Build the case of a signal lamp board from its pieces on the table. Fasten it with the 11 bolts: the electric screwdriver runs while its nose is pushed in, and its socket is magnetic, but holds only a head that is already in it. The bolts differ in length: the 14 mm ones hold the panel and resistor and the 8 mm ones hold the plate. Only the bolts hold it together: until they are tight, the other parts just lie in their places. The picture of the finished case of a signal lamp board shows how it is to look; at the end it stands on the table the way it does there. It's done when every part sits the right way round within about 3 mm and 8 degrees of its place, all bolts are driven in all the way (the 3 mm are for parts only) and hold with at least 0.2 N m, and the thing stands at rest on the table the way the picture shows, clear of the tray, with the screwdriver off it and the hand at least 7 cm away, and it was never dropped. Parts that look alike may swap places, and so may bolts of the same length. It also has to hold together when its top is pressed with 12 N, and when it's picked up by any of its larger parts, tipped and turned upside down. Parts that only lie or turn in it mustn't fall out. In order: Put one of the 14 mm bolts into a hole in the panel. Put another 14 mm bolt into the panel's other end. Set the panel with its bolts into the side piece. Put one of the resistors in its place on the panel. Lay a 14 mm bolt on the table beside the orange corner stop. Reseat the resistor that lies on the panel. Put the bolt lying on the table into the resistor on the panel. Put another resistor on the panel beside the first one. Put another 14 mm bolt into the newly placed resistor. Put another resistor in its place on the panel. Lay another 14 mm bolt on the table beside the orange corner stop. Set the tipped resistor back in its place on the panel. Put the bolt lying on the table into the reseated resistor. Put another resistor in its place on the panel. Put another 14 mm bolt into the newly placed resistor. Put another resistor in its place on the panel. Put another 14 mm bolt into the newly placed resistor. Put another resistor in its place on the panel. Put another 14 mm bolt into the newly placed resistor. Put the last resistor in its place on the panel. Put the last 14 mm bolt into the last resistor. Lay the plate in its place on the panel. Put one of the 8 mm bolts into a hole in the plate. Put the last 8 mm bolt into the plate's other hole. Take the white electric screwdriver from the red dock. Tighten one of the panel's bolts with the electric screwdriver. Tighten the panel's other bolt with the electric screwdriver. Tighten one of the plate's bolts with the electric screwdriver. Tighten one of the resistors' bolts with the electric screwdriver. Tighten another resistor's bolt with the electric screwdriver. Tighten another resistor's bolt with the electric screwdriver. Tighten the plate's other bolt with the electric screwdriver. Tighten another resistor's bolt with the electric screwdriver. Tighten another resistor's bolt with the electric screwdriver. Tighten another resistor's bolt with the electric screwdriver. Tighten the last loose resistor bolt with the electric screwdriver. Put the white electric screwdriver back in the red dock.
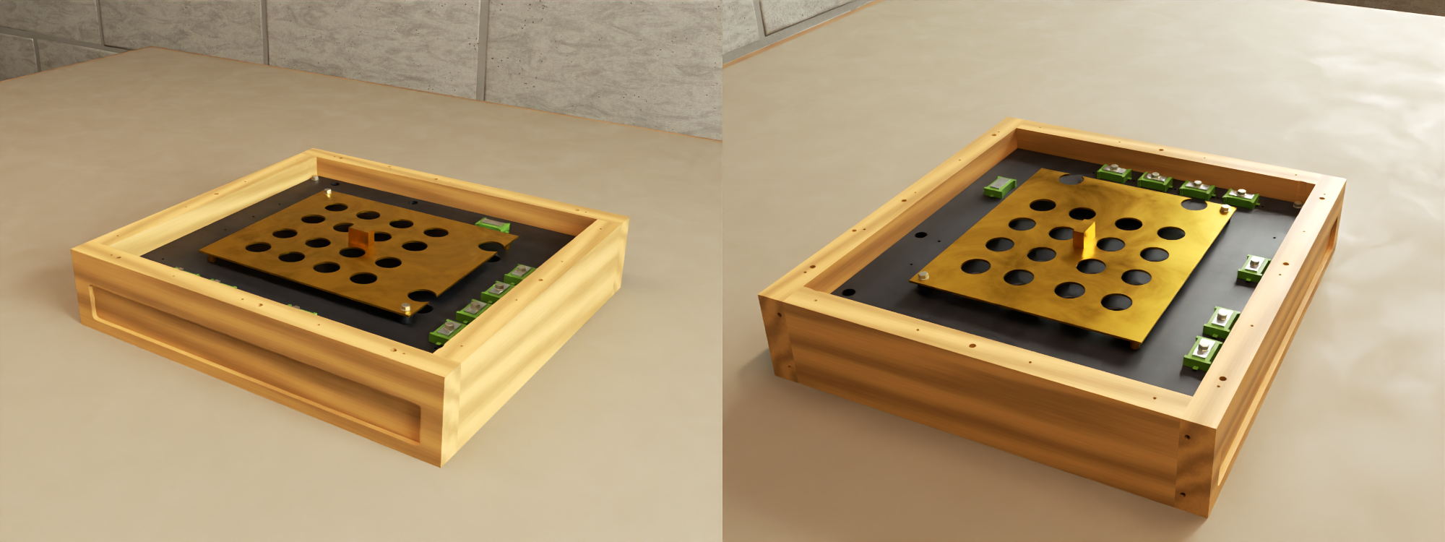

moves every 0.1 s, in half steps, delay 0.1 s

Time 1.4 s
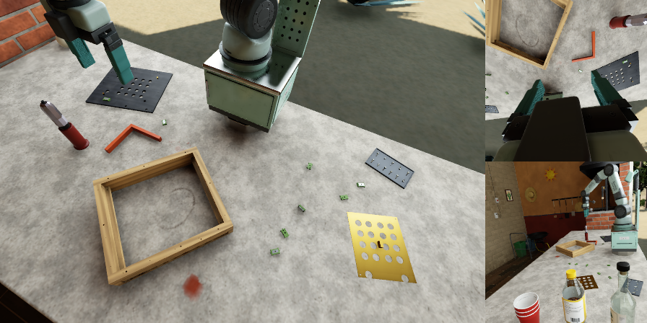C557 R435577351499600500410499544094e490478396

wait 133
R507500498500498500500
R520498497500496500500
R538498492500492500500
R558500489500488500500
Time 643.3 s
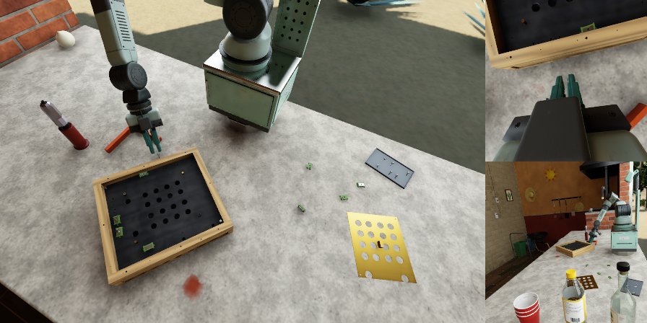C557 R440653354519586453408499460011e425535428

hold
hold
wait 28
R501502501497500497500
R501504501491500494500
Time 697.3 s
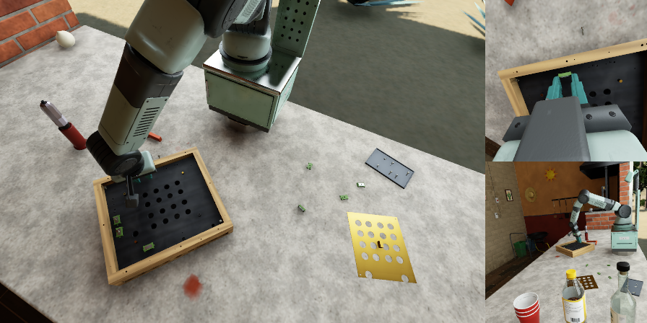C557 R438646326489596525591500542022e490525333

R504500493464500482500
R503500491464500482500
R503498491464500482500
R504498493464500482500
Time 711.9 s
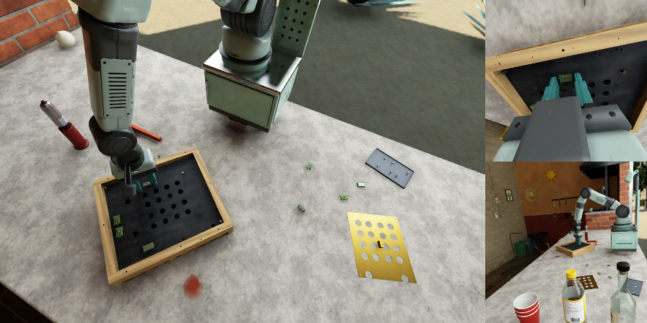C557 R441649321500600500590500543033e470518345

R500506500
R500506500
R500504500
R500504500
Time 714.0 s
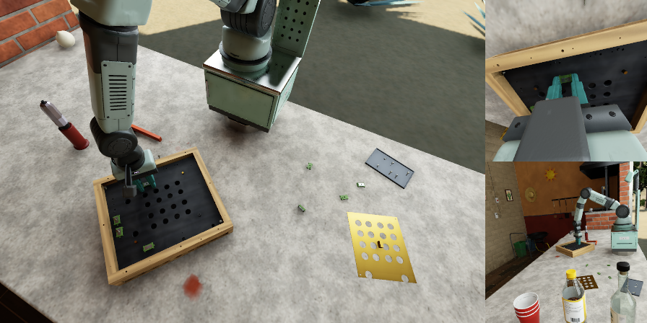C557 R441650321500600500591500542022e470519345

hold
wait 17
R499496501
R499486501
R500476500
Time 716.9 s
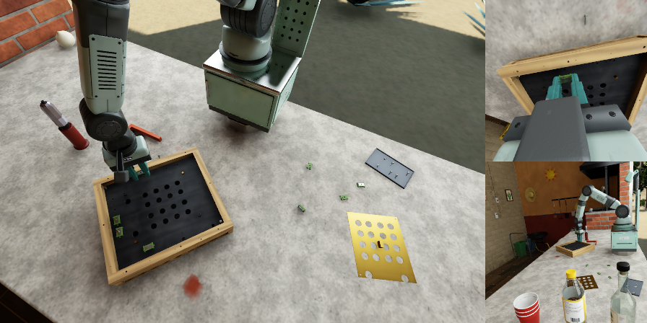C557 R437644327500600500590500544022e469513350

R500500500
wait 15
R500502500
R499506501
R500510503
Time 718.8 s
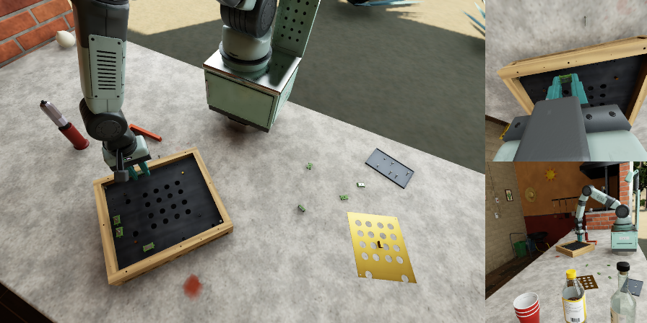C557 R437644327500600500590500544022e468514350

R500512503
R497512503
R497510503
R499508501
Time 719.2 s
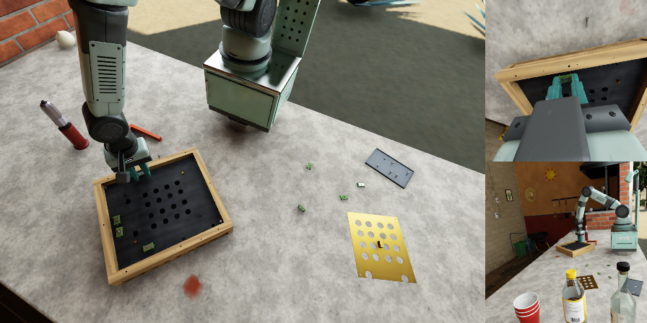C557 R436646328500600500590500544022e467515349

R500510500
R500510500
R499508501
R499506501
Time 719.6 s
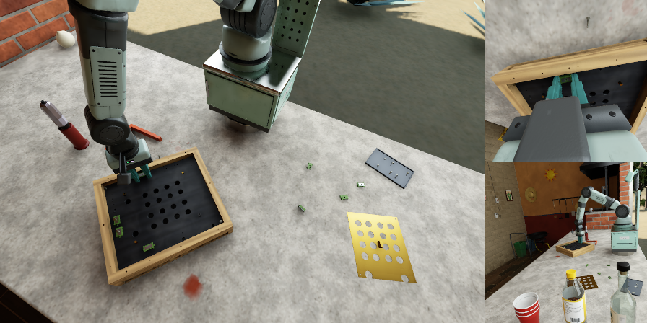C557 R436648328500600500590500544022e466517349

R500506500
R500506500
R500504500
R500504500
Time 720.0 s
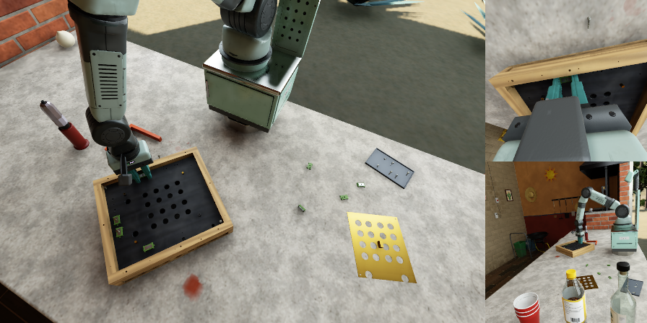C557 R436650328500600500590500544022e465518349

R500504500
R500504500
R500504500
R500500500
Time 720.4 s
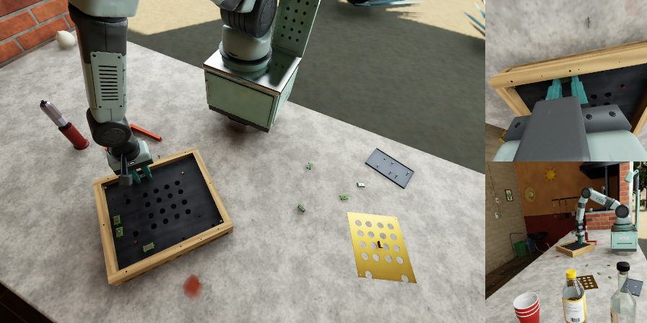C557 R436650328500600500590500544022e465518348

hold
hold
hold
hold
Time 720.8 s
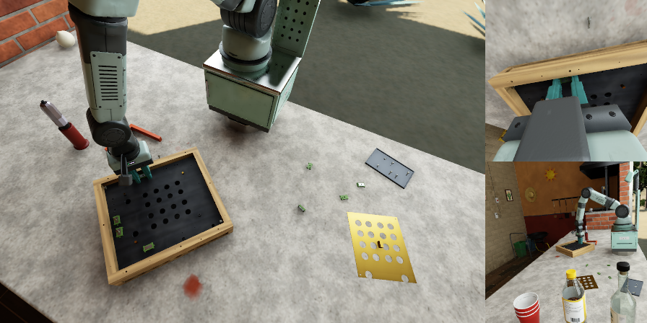C557 R436650328500600500590500544022e465518348

hold
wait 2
R500502500
hold
hold
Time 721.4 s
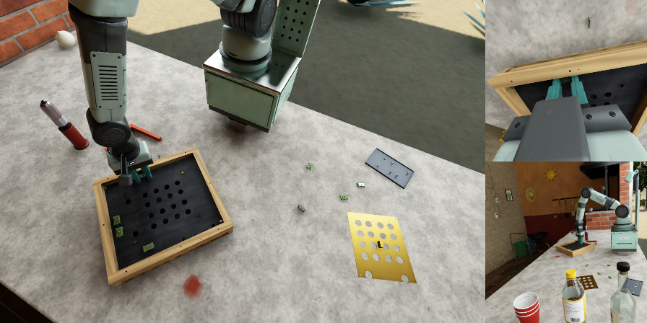C557 R436650328500600500590500544022e465518348

hold
hold
hold
hold
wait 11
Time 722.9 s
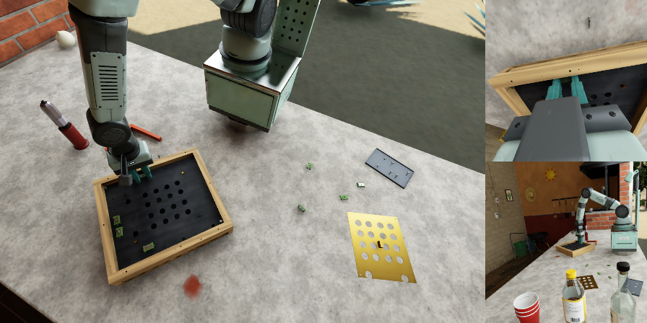C557 R436650328500600500590500544022e465518348

hold
hold
hold
hold
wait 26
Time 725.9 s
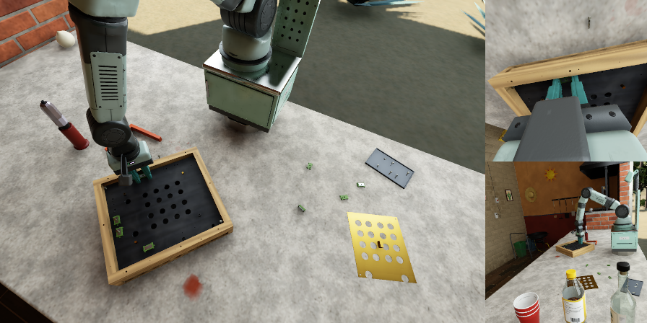C557 R436650328500600500590500544022e465518348

hold
hold
hold
hold
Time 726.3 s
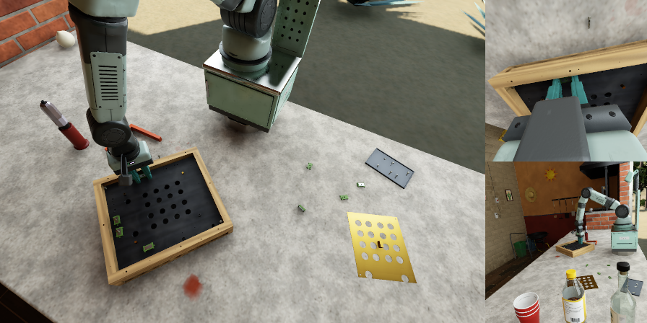C557 R436650328500600500590500544022e465518348

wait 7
R500500500
hold
R500500500500498500514
R500500500500498500503
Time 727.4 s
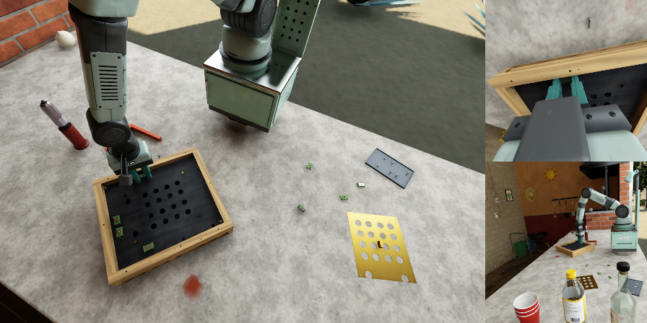C557 R436650328500600500590500544022e465518348

R501498499500500500500
R501492499
R500482500
R500472500499494499500
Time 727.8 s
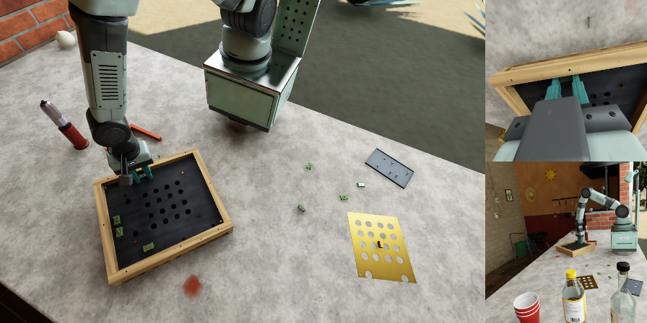C557 R436649328500600500590500544025e466518349

R500466503499486499500
R500474508496470499500
R502484513491452497497
R500492517490444496507
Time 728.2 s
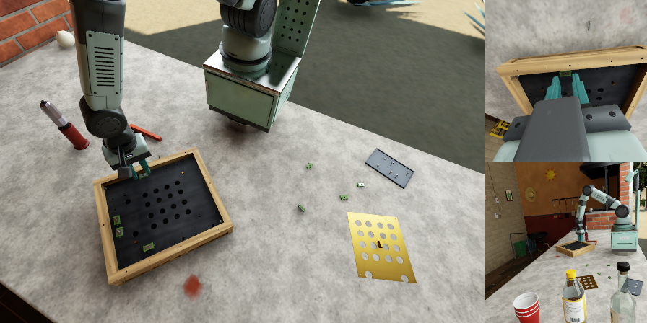C557 R436643329501600498583500555025e466512353

R500494517490442496505
R502496518489440497500
R502496518489440500500
R502498518487440502500
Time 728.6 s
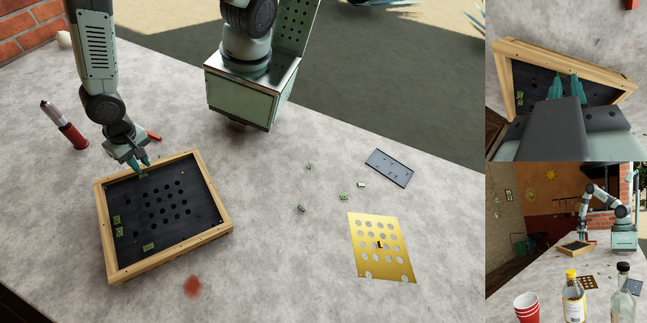C557 R437642332505600492552504585020e457510364

R503500517486440503497
R502500516486442503500
R500500517486442503500
R502500518485442505500
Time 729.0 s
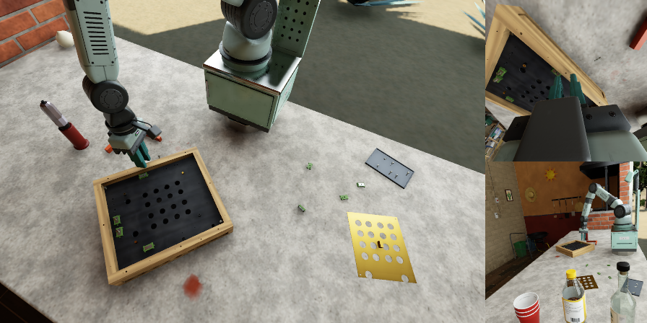C557 R437641336508599485509514599017e449509374

R505502518483442506497
R503502517485442507507
R502502518483442509500
R502502516482444510500
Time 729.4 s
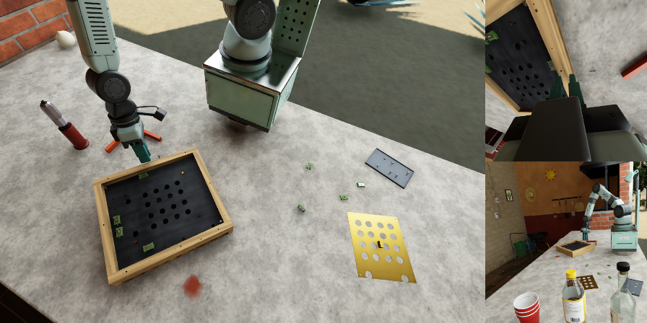C557 R438642340512597478464525590014e441511386

R503504517483442512497
R503504517483442512507
R503506517482446513500
R503506517480446514500
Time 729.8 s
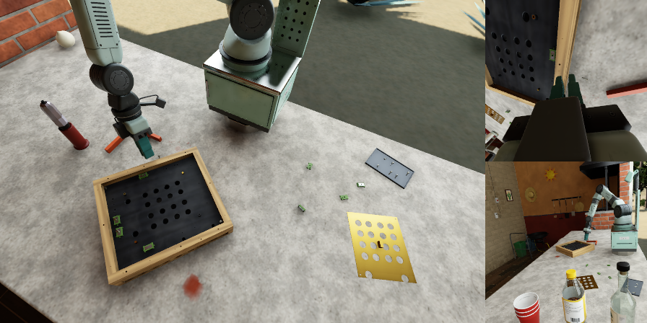C557 R438642344515595471428530562011e435515398

R503506517482444516500
R503508517480444517500
R505510515479446519500
R503512517479448519500
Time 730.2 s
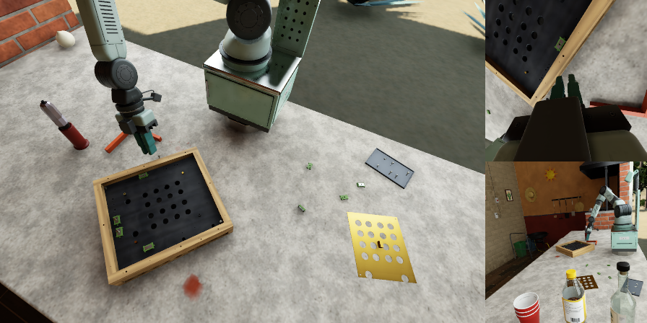C557 R439644347517592464406526522011e431520410

R505514515479448519500
R505522515479448522500
R505526515479450522500
R503526514485464516500
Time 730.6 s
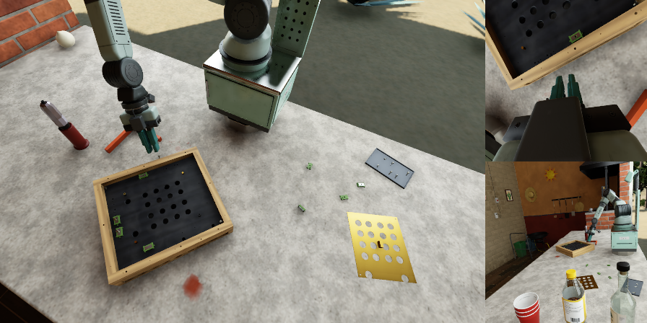C557 R440647351519588457403510479011e427528421

R502524507493480510500
R500516503497490506500
R500508500
R499504501
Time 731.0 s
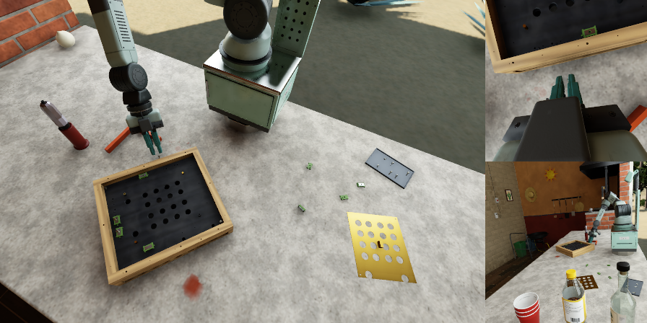C557 R441652353520587454408500460011e425534425

R500502500500500500500
hold
hold
hold
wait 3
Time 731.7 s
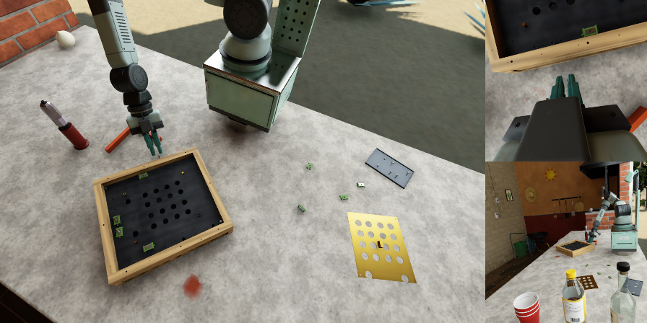C557 R441653353520587454408499460011e425534424

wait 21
R500500500499500499500
R500504500493500496500e495540554
R500506500486500495500
R500506500483500495500
R500506500483498492500
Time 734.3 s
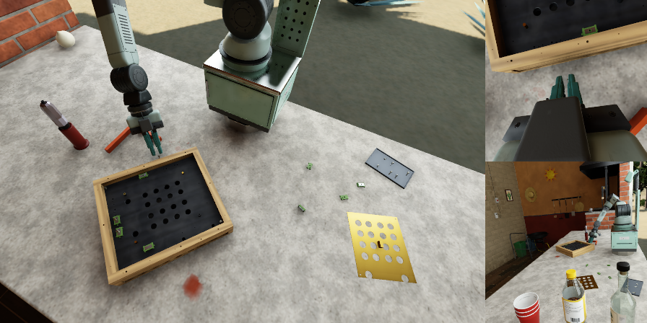C557 R441653353522583449408500460011e424542434

R499506501483500492500
R499506501481500493500
R500506500481500493500
R500506500483500492500
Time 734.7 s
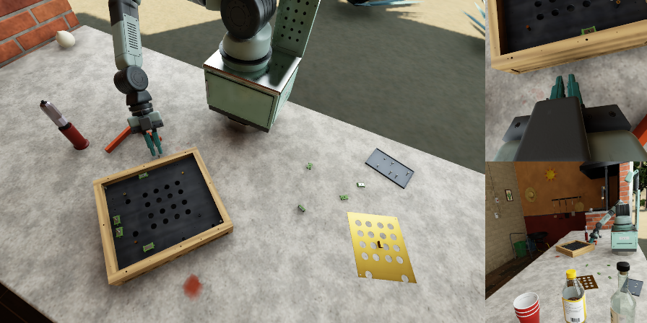C557 R440655353526575439409499460011e427560452

R500506500484500493500
R500506500486500495500
R500504500489500495500
R499504501493500496500
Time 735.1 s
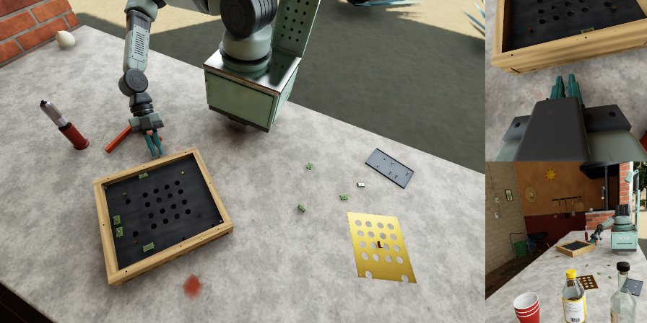C557 R440656353530566431408499460011e434577463

R500504500496500499500
R500506500497500500500
R500506500499500499500
R500504500
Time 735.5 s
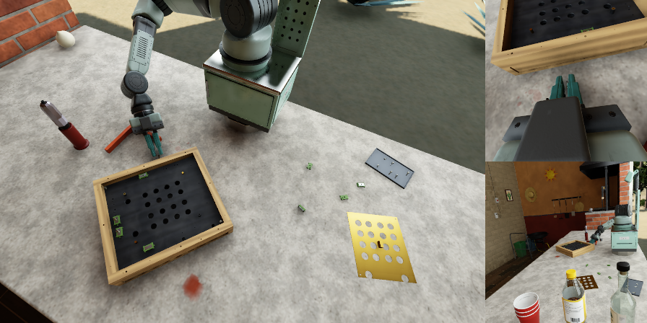C557 R440657353531562428408499460011e437583466

R499504499
R500504500
R500504500
R500504500
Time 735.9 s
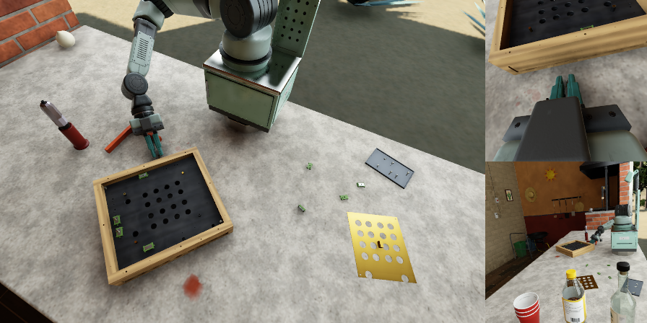C557 R440658353531562428408499460011e437584466

R500506500
R500506500
R500500500
hold
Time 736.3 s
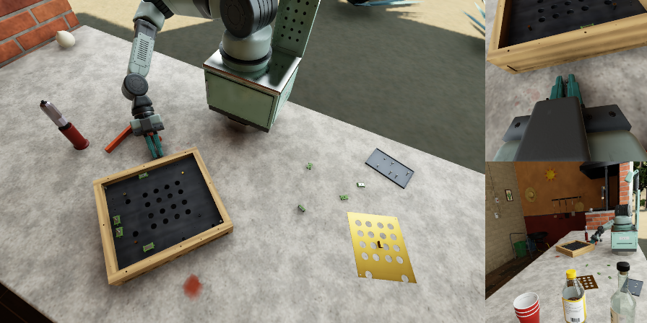C557 R440659353531562428408499460011e437584466

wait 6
R500500500500500500489
hold
hold
R500502500
